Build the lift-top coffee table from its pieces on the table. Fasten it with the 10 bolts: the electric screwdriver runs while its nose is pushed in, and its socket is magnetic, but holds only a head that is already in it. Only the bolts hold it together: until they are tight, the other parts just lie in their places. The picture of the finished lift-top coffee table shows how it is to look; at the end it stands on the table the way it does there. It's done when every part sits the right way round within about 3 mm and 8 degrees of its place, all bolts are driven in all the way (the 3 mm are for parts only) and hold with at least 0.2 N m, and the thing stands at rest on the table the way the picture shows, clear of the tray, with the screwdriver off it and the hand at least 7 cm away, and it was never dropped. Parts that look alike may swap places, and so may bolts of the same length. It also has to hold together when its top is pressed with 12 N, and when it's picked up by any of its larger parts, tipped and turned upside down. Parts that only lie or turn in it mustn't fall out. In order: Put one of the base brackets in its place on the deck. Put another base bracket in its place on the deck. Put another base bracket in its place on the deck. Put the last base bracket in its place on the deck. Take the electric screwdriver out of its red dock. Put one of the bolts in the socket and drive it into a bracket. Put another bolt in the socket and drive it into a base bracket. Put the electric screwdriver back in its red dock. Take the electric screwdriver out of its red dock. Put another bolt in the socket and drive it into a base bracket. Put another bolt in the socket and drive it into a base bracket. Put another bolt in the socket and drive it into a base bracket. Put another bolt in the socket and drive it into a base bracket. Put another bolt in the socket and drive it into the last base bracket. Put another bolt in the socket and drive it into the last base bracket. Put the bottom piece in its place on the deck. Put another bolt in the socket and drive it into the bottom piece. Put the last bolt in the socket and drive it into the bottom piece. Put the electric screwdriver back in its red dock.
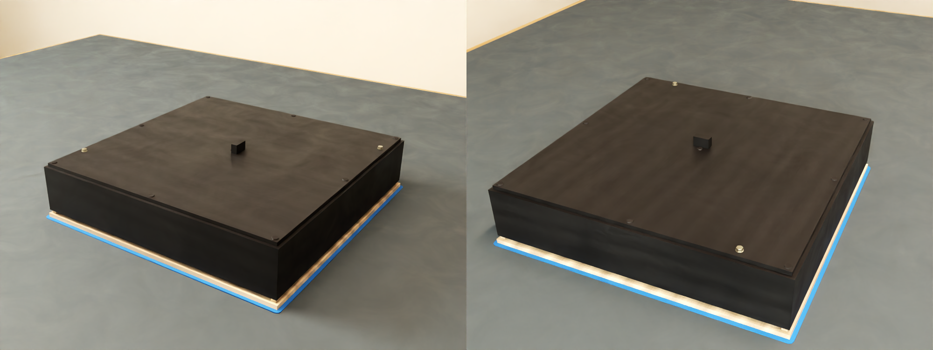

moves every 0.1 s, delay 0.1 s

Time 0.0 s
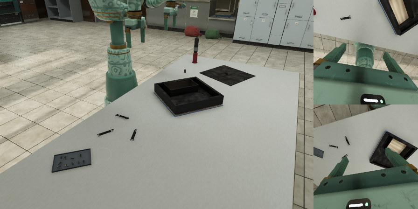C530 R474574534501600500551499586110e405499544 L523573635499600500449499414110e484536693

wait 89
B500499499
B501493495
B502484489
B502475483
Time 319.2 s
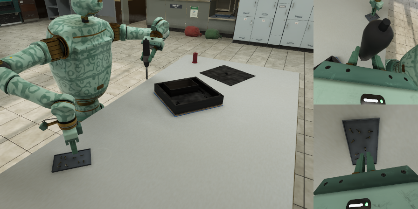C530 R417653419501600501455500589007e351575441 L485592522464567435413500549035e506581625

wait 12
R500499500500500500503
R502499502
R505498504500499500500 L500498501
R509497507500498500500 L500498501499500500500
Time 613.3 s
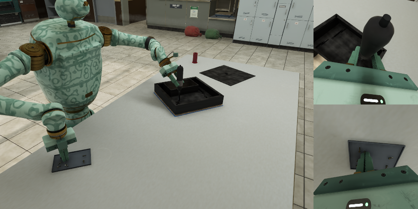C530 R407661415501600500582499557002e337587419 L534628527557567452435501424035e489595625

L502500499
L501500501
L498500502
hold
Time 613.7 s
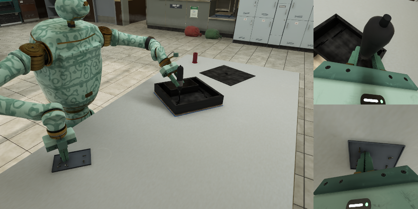C530 R407661415501600500582499557002e337587419 L534628527557567452435501424035e489595624

L500500499
L501501498
L500501499
hold
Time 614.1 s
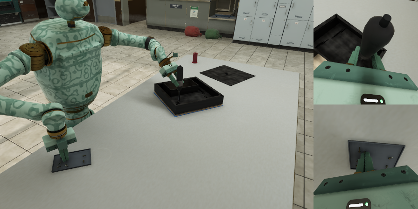C530 R407661415501600500582499557002e337587419 L534628527557567452435502424035e489595624

L500501500
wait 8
L500500499
L500498499
L500497499
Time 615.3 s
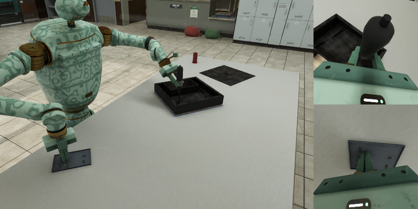C530 R407661415501600500582499557002e337587419 L534628527557567452435502424035e489595624

L501498499
L501498500
L499498502
hold
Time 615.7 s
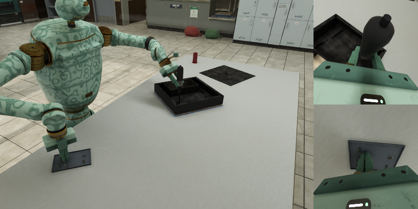C530 R407661415501600500582499557002e337587419 L534628526557567452435501424035e489595624

L499498499
L500499499
L501499501
hold
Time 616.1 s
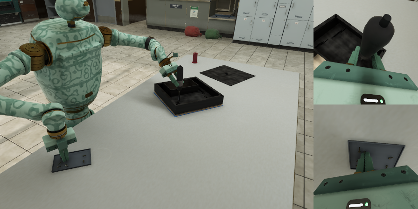C530 R407661415501600500582499557002e337587419 L534628527557567452435501424035e489595624

L498499501
L497499499
L500499498
L501499499
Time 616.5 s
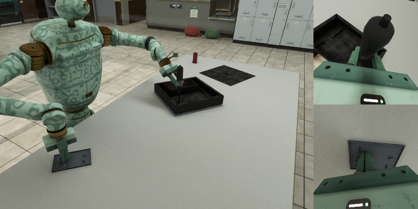C530 R407661415501600500582499557002e337587419 L534628527557567452435502424035e489595625

L500499502
L498499502
L497499499
L499499498
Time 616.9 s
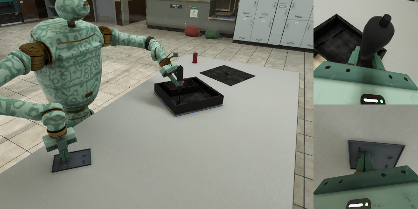C530 R407661415501600500582499557002e337587419 L534628527557567452435501424035e489595625

L502499499
L501500501
L498499502
L497499501
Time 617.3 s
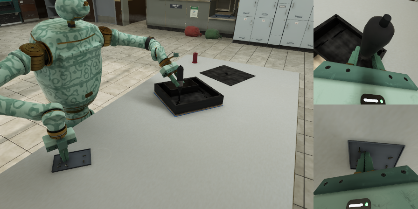C530 R407661415501600500582499557002e337587419 L534628527557567452435501424035e489595624

L499500497
L500500497
L501500501
hold
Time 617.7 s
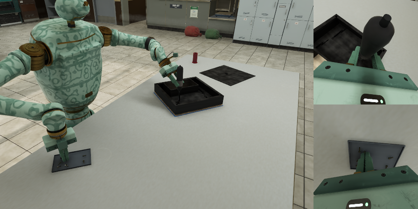C530 R407661415501600500582499557002e337587419 L534628527557567453435502424035e489596624

L500500500
L499500499
hold
hold
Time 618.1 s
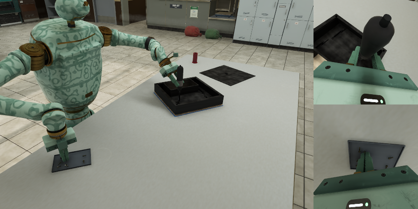C530 R407661415501600500582499557002e337587419 L534628527557567452435502424035e489596624

hold
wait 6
L500498500
L500497500
hold
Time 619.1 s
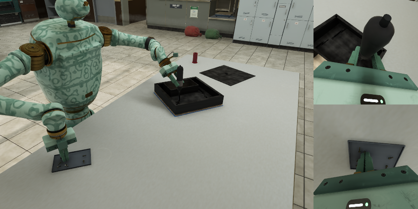C530 R407661415501600500582499557002e337587419 L534628527557567452435502424035e489596624

hold
L499498501
L499499500
L499499499
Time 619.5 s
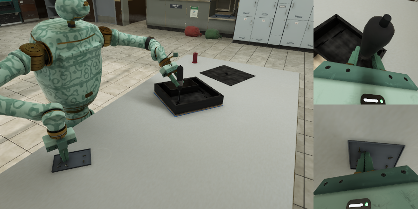C530 R407661415501600500582499557002e337587419 L534628527557567452435501424035e489595624

L500498499
L501498502
L499498502
L497499500
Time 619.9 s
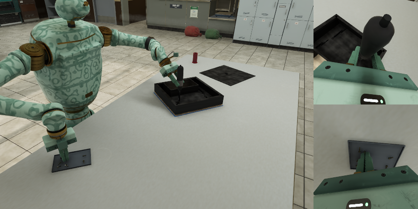C530 R407661415501600500582499557002e337587419 L534628527557567452435501424035e489595624

L499499498
L501499499
L501499501
L499499503
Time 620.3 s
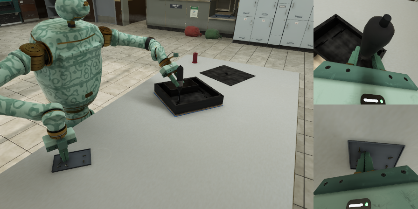C530 R407661415501600500582499557002e337587419 L534628527557567452435501424035e489596624

L497499501
L498499498
L500499498
L502499500
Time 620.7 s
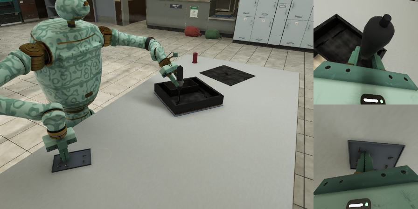C530 R407661415501600500582499557002e337587419 L534628527557567453435502424035e489596624

L500499502
L496499502
L497499500e501497499
L501499497
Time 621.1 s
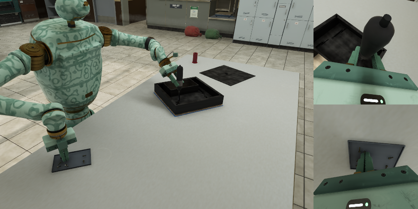C530 R407661415501600500582499557002e337587419 L534628527557567452435502424035e488596625

L502499499
L500499503
L498499502
L496499498
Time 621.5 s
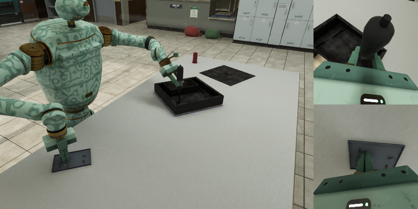C530 R407661415501600500582499557002e337587419 L534628527557567452435501424035e489595625

L499500497
L504500499
L503500500
L499500501
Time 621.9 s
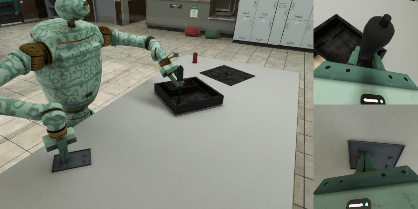C530 R407661415501600500582499557002e337587419 L535628527557567452435502424035e489595624

L497500501
hold
L499501500
hold
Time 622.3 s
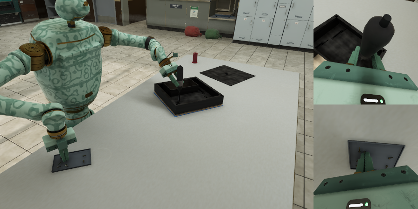C530 R407661415501600500582499557002e337587419 L534628527557566452435502424035e489595625

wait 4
L499500500
L499499500
L499497500
L500495500
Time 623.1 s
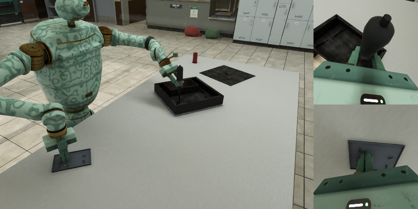C530 R407661415501600500582499557002e337587419 L534628527558566452435502424035e489595625

L500493499
L500493500
L499494500
hold
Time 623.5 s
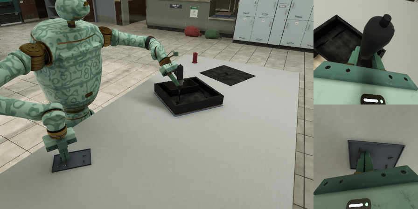C530 R407661415501600500582499557002e337587419 L534627527557567452435501424035e489594624

hold
hold
hold
hold
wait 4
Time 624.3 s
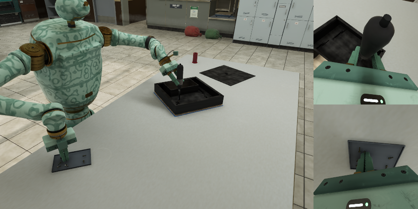C530 R407661415501600500582499557002e337587419 L534626527557567452435501424035e489594624

hold
L500500500
L500501501
L499502501
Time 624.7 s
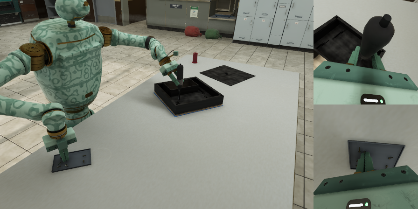C530 R407661415501600500582499557002e337587419 L534626527557567452435501424035e489594624

L499502501
L499501500
L499500500
hold
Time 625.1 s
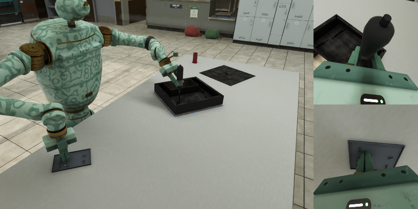C530 R407661415501600500582499557002e337587419 L534628527557567452435501424035e489595624

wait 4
L500499500
hold
hold
L500499501
hold
L498498501
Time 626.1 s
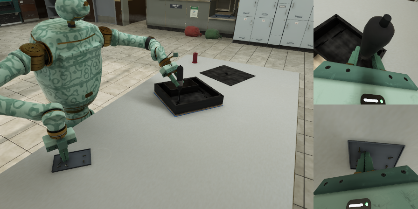C530 R407661415501600500582499557002e337587419 L534628527557567452435501424035e489595624

L498498499
L500499498
L501499500
L500499503
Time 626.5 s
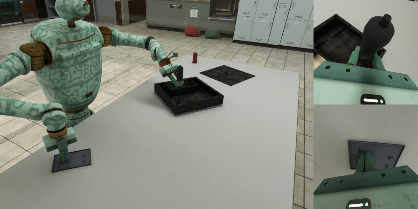C530 R407661415501600500582499557002e337587419 L534628526557567452435501424035e489595624

L498498502
L497498498
L499499498
L502499500
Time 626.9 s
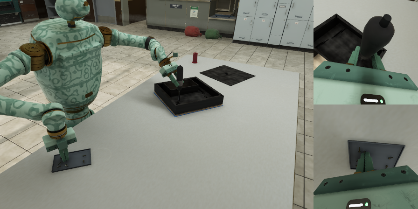C530 R407661415501600500582499557002e337587419 L534628527557567452435501424035e489595624

L501499502
L498499503
L497499500
L499499497
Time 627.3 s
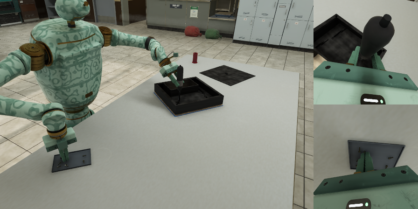C530 R407661415501600500582499557002e337587419 L534628527557567452435501424035e489595625

L501499498
L501499502
L499499502
L496499500
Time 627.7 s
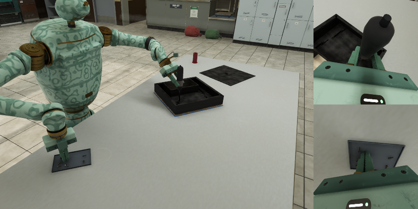C530 R407661415501600500582499557002e337587419 L534628527557567452435502424035e489595624

L498499498
L502499497
L502500500
L499500504
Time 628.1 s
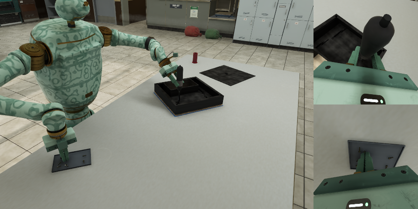C530 R407661415501600500582499557002e337587419 L534628526557567452435502424035e489595624

L497500502
L497500496
L500500497
L503501501
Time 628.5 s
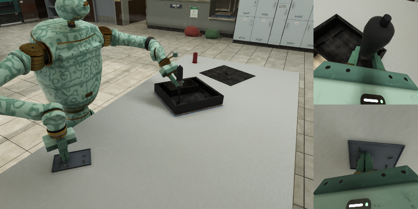C530 R407661415501600499582499557002e337587419 L534628527558567453435502424035e489596624

L501501503
L496501502
L497501499
L501501495
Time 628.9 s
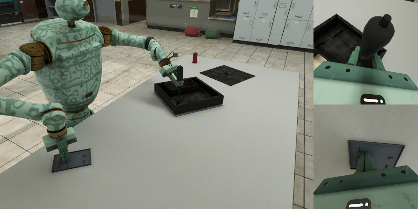C530 R407661415501600500582499557002e337587419 L534628527558566452435501424035e488596625

L501500496
L500499500
L499500502
hold
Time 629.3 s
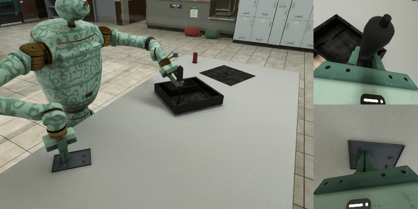C530 R407661415501600500582499557002e337587419 L534628527557567453435502424035e489596624

hold
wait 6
L500499500
L500497500
hold
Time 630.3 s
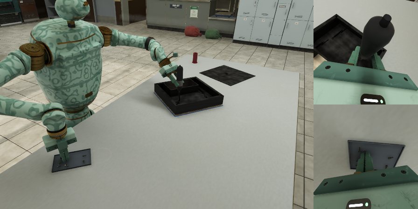C530 R407661415501600500582499557002e337587419 L534628527557566452435502424035e489596625

hold
L499497500
L498498499
L500498499
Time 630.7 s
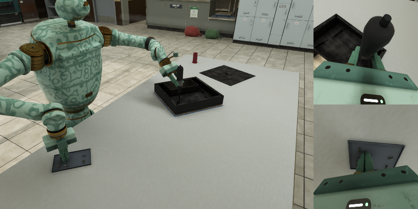C530 R407661415501600500582499557002e337587419 L534628527557567452435501424035e489596624

L501499500
L500499502
L499499503
L498498500e501496500
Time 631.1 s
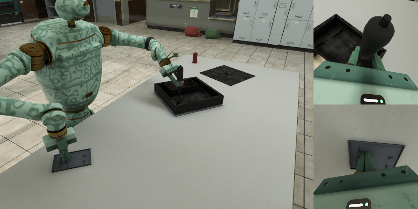C530 R407661415501600500582499557002e337587419 L534628527557567452435501424035e489596624

L498498497
L501498498
L502499502
L499499503
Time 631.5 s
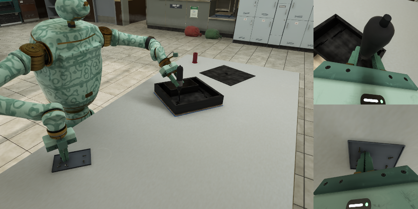C530 R407661415501600500582499557002e337587419 L534628526557567452435501424035e489595624

L496499501
L498499498
L501499497
L502499501
